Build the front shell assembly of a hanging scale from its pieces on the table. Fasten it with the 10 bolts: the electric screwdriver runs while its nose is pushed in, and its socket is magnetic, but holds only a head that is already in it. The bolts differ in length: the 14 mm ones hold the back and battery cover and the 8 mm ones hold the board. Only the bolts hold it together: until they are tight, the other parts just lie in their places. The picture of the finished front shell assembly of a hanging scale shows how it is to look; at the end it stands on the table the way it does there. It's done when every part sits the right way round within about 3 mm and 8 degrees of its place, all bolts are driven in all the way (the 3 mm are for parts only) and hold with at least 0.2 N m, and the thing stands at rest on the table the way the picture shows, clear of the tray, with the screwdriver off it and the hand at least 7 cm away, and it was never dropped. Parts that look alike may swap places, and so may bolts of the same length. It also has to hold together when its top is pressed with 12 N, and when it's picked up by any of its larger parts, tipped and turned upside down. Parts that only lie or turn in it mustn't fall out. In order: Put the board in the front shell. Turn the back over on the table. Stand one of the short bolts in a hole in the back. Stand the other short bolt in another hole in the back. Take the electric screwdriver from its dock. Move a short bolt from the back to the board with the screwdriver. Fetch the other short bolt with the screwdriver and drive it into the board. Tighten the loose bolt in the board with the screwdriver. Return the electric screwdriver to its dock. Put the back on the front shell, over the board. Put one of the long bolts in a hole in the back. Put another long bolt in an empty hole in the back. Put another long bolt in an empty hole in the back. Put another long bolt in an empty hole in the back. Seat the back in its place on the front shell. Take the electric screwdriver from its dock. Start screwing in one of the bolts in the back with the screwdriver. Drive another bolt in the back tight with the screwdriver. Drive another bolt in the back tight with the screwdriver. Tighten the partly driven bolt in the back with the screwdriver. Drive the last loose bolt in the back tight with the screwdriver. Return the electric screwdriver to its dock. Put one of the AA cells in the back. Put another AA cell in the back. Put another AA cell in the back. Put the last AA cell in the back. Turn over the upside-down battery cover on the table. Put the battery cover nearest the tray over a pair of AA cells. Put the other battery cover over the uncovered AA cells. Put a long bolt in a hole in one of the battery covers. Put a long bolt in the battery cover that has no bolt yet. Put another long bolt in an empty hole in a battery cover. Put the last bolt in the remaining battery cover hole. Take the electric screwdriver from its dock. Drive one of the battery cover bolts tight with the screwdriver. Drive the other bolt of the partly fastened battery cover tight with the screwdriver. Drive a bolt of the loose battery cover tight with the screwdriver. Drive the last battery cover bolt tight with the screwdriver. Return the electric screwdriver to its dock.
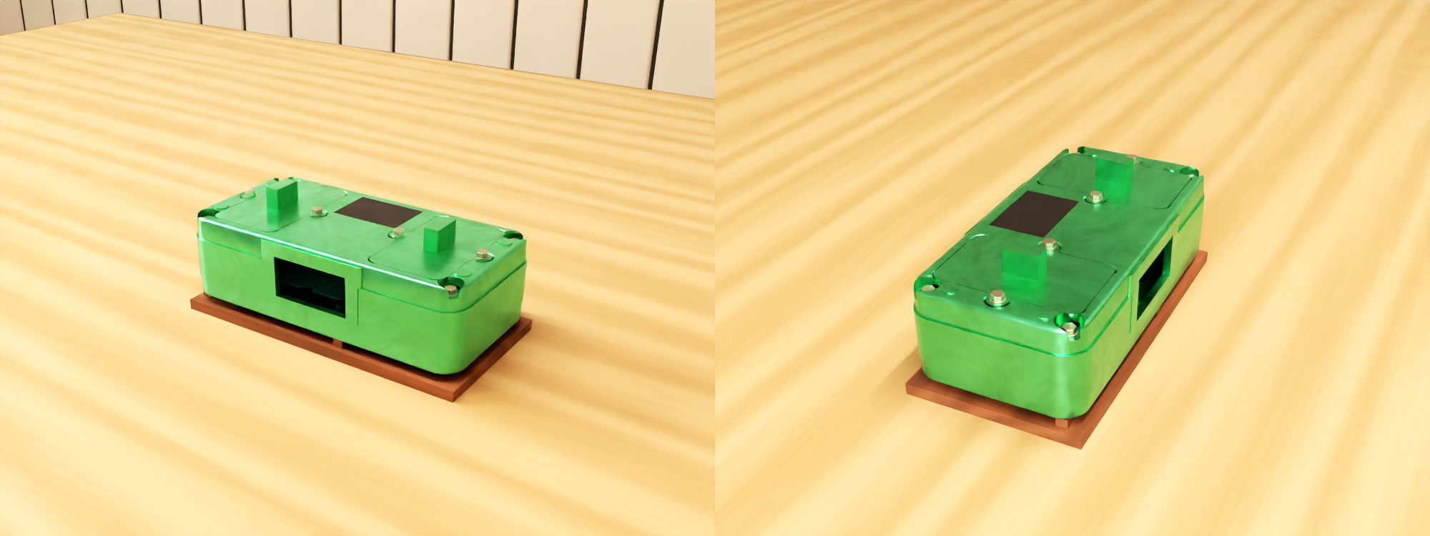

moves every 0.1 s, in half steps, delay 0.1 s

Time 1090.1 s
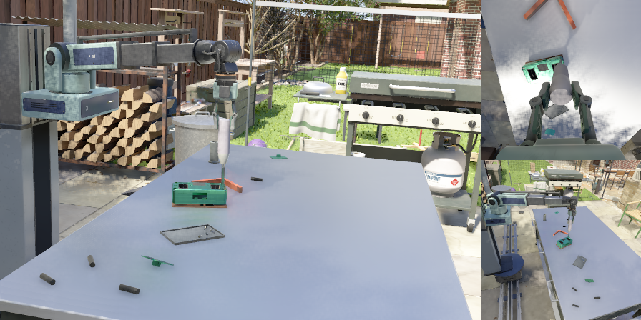C513 R491579698501600500600499495037e470525711

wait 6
R500504500
R500506500
hold
hold
R500506500
hold
hold
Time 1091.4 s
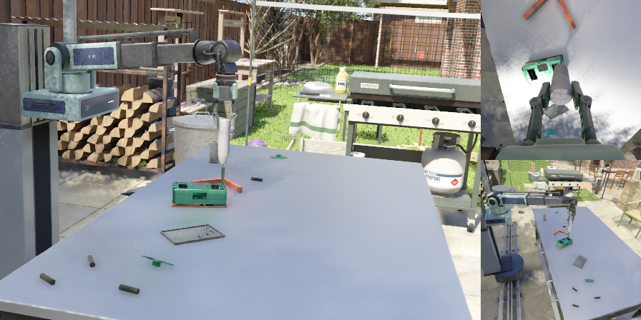C513 R491579698501600500600499495037e470525712

hold
R500506500
hold
hold
R500506500
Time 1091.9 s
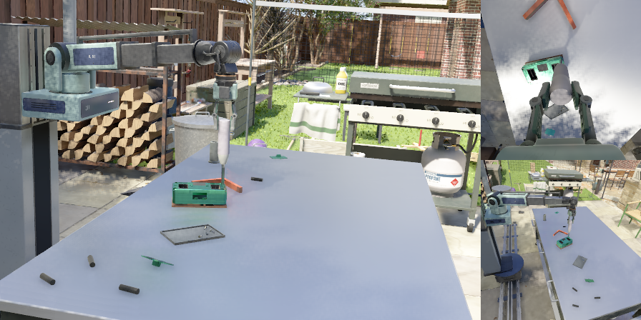C513 R491580698501600500600499495037e470525712

hold
hold
R500506500
hold
R501508498
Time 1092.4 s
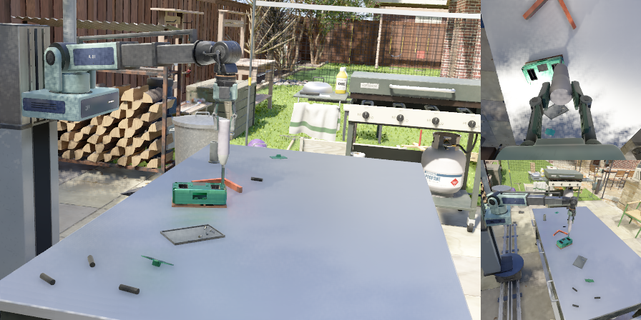C513 R491580698501600500600499495037e471525712

hold
hold
hold
hold
hold
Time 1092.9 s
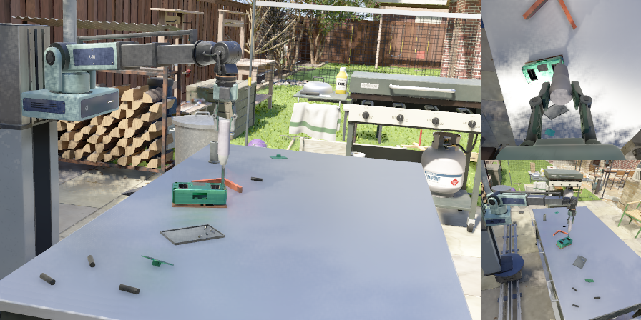C513 R491580698501600500600499495037e471526711

R500506500
hold
R500508500
hold
hold
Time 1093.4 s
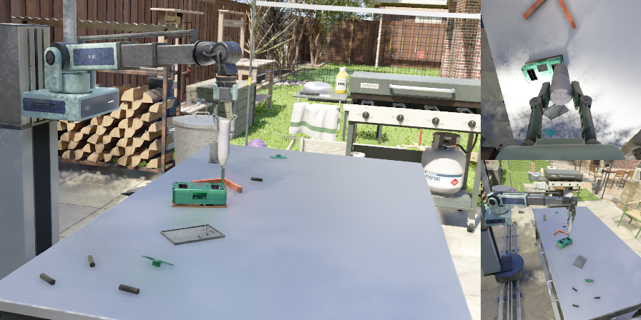C513 R491580698501600500600499495037e471526712

hold
hold
hold
hold
R498508499
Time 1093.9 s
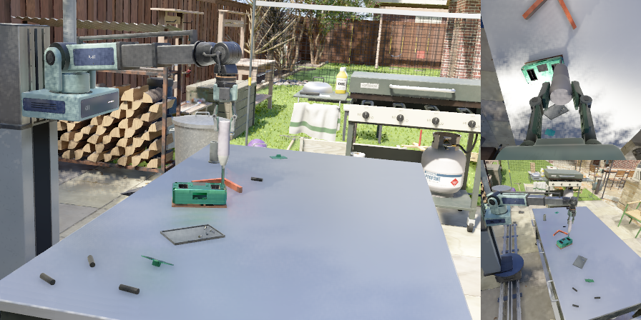C513 R491580698501600500600499495037e471526712

hold
hold
R500506500
hold
hold
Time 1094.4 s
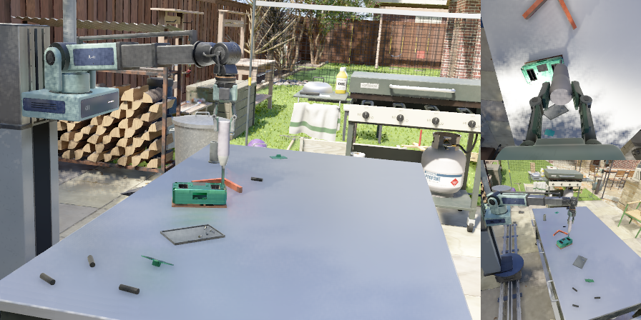C513 R491581698502600500600498495037e470526711

hold
R500508500
hold
hold
hold
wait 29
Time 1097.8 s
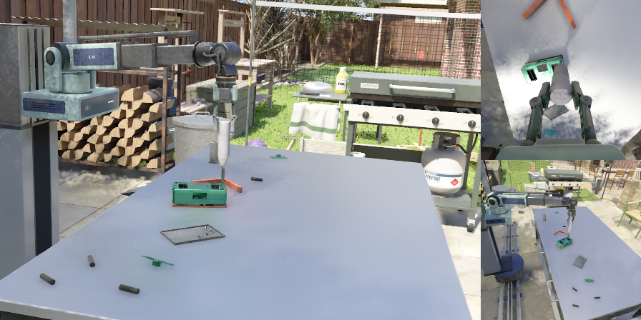C513 R491581698501600500600499495037e471526712

hold
hold
hold
hold
hold
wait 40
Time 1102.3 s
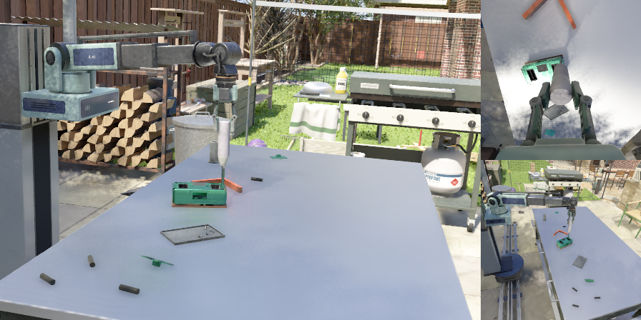C513 R491581698501600500600499495037e471526712

hold
hold
hold
hold
hold
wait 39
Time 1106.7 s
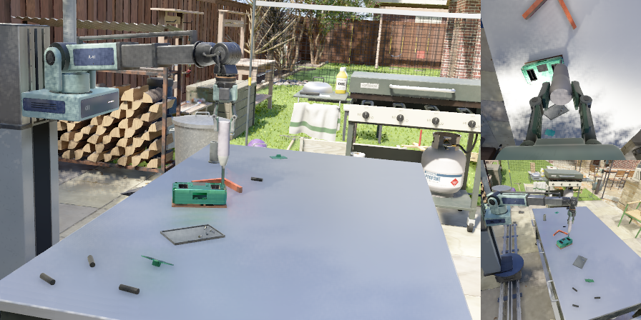C513 R491581698501600500600499495037e471526712

hold
hold
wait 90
R500506500
R501502498
R502498501499500502500
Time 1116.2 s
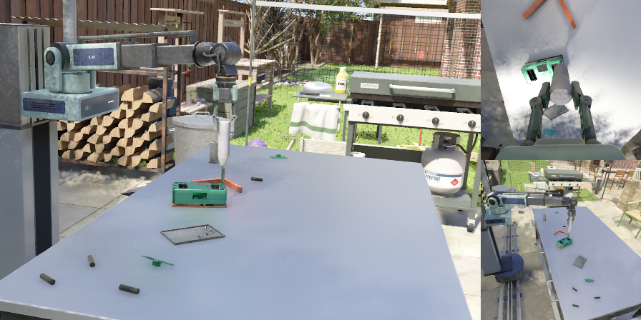C513 R491581698501600500600499495037e471526712

R507498507494500506500
R515500517489500509500
R524502528480500515500
R532506538475500519500
R536510543473500523500
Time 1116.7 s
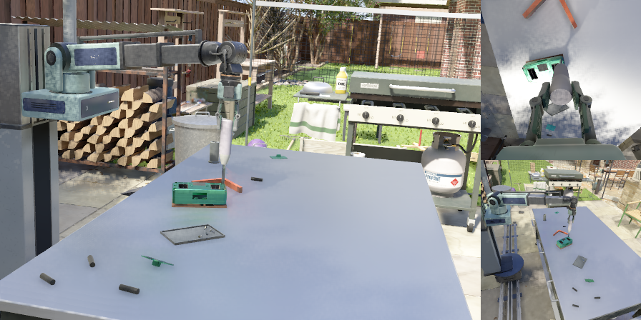C513 R494580701496600493600504495037e475525716

R536512543473500523500
R534514540475500519500
R527514535479500517500
R521510526484500513500
R513508516490502508500
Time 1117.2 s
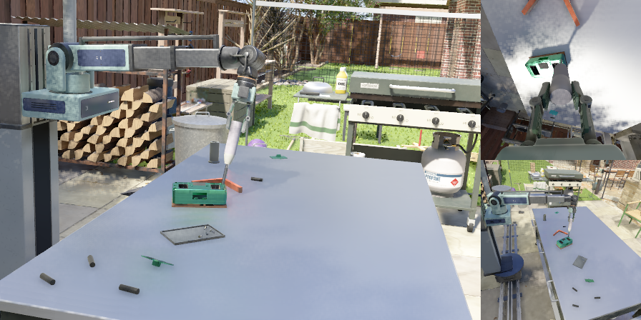C513 R501582710482595475598517493037e488529733

R506502506
R497498498501500498500
R490492491506500494500
R485490483510500492500
R481486478514500490500
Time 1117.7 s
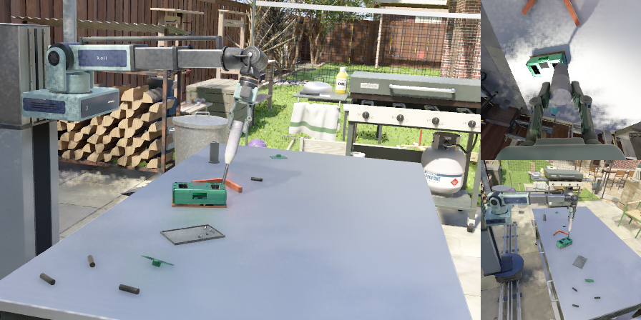C513 R501582710481595474598518493037e490530736

R479482474515500488500
R475478469517500485500
R475476469516500487500
R482482476511500491500
hold
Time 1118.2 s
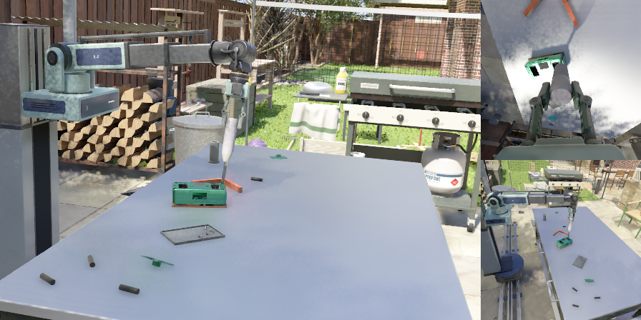C513 R496578705490598486599509494037e482525725

hold
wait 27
R500490500
R499482502
R499466502
R499456502
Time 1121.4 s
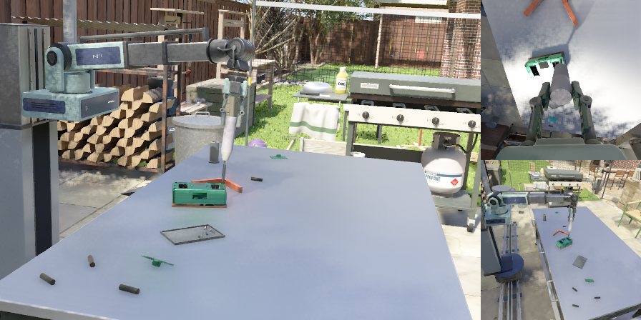C513 R496577704491599487600508494037e480523723

R500452500
R500460500
R500470500
R500480500
hold
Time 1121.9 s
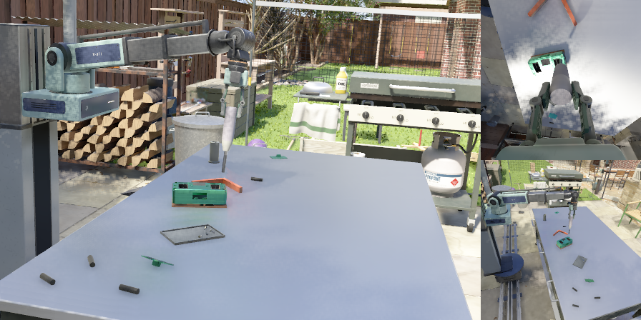C513 R496569704491599487600508494037e480516723

hold
hold
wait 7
B500498500
B500494500
B500487500
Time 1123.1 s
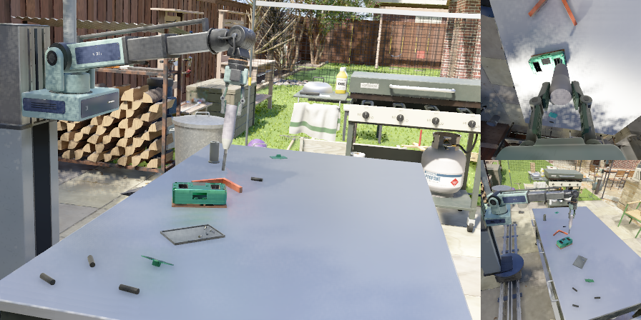C513 R496568703491599487600508494037e480515723

B500480500
B500474500
B499468500
R500496500 B499462500
B500456500
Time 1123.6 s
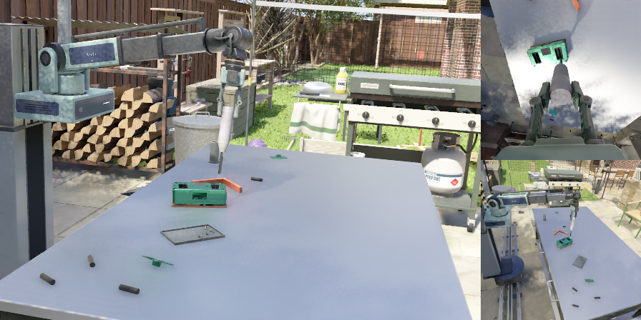C513 R493568691491599487600508494037e477515712

B499451500
B499446500
B500441500
B499437500
B498434501
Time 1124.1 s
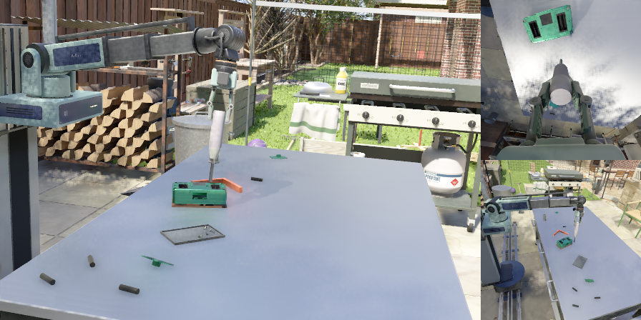C513 R487568663491599487600508495037e472515686

B499432501
B499429500
B499427500
B499426500
B499425500
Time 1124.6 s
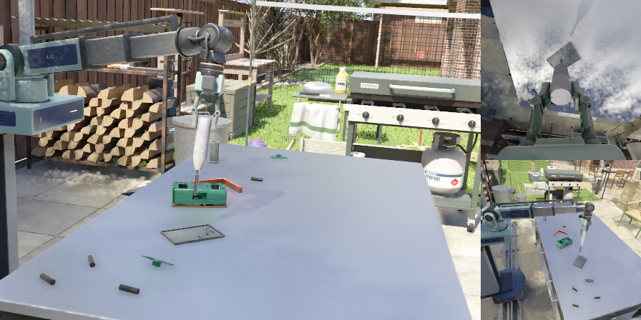C513 R479568627491599487600508495037e464515650

B499425500
B499425500
B498427500
B498428500
B499431500
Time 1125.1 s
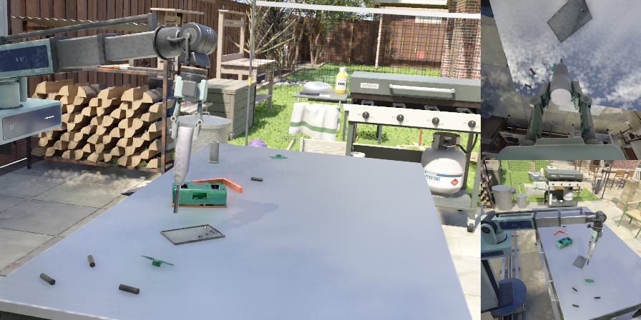C513 R470568588491599487600508495037e455515611

B500433501
B499437501
B498440500
B499445500
B500449500
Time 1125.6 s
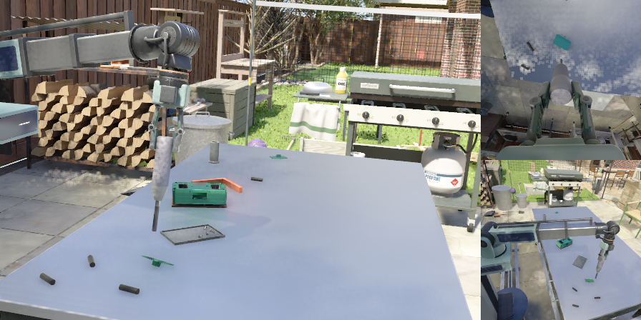C513 R463568555491599487600508495037e448515577

B499454500
B499460500
B500466500
B500472500
B499478500
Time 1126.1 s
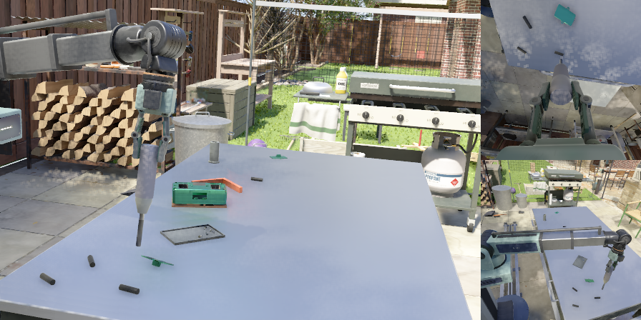C513 R459568534491599487600508495037e443515554

B499485500
R501498503500500500500 B500491500
hold
hold
R499496502
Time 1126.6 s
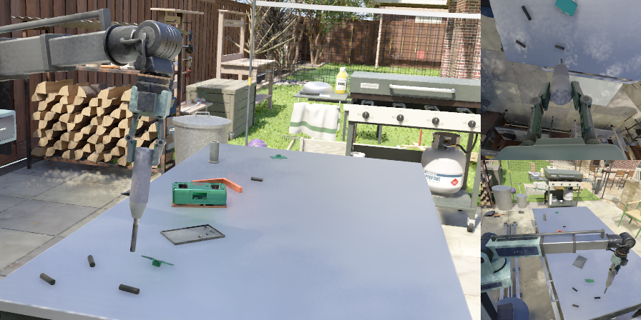C513 R457568528491599487600508495037e441515547

hold
hold
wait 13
R501496503
R502496511
R506496523
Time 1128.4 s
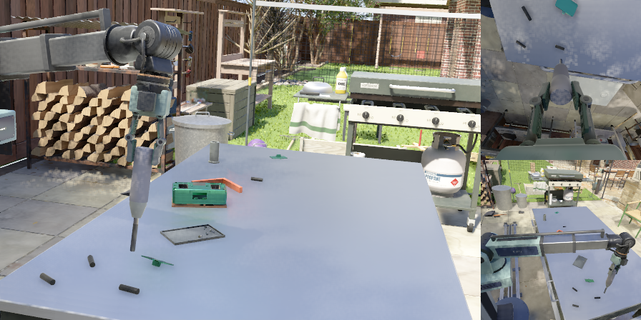C513 R457568528491599487600508495037e441515547

R510496543
R513496562501500498500
R519496586
R525496606504500498500
R529494621504500498500
